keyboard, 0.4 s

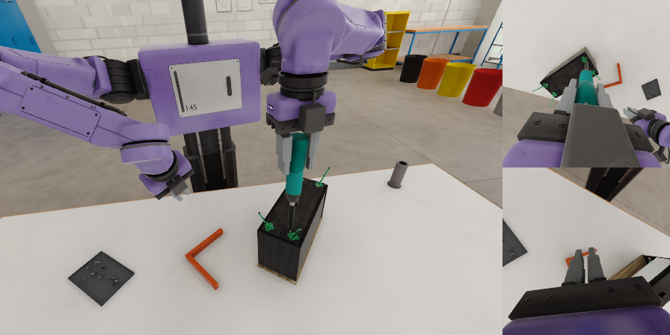R -190 363 437, -2 89 45, 74 -30 61, 12. L 71 223 341, 0 100 -1, -95 0 -30, 36. Base. Camera 1334, -2 56 83, 100 4 0

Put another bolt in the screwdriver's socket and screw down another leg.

R> d6 f8 s1 k9 q25 l2 L> x36
